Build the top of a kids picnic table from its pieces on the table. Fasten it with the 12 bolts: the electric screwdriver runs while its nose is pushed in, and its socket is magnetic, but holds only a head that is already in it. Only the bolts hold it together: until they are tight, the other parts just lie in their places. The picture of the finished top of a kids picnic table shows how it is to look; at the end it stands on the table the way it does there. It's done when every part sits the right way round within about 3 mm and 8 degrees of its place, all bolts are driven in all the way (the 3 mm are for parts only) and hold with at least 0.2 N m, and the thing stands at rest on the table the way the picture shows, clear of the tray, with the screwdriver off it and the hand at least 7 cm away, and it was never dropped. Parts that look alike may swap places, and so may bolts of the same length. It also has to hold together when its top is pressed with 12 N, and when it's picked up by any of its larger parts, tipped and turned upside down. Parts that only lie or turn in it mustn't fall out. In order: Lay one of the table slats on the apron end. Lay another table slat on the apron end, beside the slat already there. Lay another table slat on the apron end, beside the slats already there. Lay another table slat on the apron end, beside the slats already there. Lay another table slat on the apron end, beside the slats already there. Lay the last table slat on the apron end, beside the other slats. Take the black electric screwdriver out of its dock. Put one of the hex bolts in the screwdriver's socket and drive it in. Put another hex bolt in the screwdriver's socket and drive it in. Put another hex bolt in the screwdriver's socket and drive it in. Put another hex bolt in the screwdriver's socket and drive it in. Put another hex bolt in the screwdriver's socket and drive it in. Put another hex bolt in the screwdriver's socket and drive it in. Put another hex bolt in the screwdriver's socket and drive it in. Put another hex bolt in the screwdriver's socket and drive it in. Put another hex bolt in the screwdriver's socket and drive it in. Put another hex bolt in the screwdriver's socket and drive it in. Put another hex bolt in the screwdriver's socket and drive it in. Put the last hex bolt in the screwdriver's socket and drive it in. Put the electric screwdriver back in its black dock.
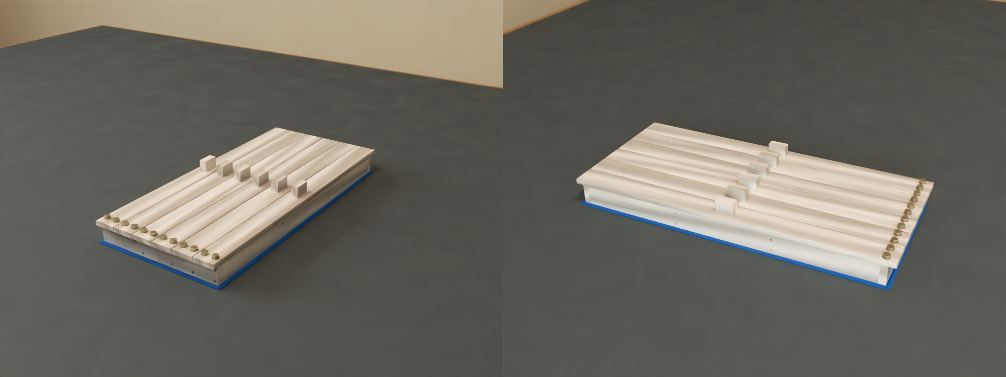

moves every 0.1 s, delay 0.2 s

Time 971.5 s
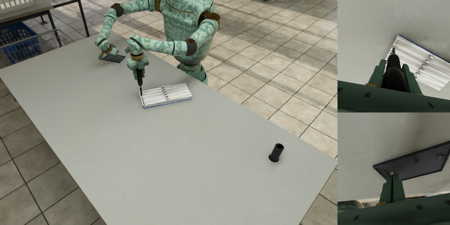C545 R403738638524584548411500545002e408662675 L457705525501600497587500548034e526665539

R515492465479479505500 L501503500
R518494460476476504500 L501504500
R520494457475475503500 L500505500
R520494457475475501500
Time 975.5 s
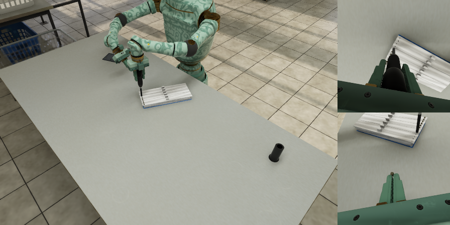C545 R438724573556570456439499421002e413680668 L457707525501600497588501548034e527666538

hold
hold
hold
hold
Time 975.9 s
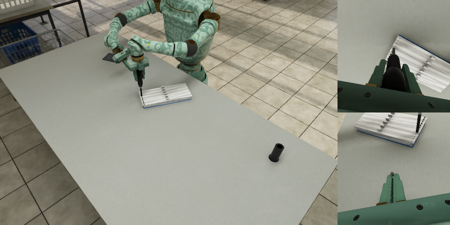C545 R438724573556570456439499421002e413680668 L457707525501600497587501549034e527666539

hold
hold
hold
hold
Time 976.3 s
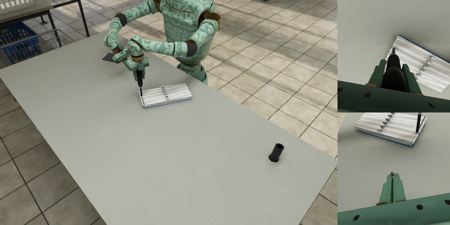C545 R438724573556570456439499421002e413680668 L457707525501600497588501548034e527666538

hold
L501502500500498500500
L501500500500497500500
L500498500500496500500
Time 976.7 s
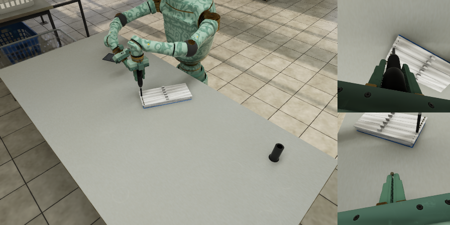C545 R438724573556570456439499421002e413680668 L457707525501600497587501549034e527666538

L500497500
L501496500500498500500
L501495501
L501492501
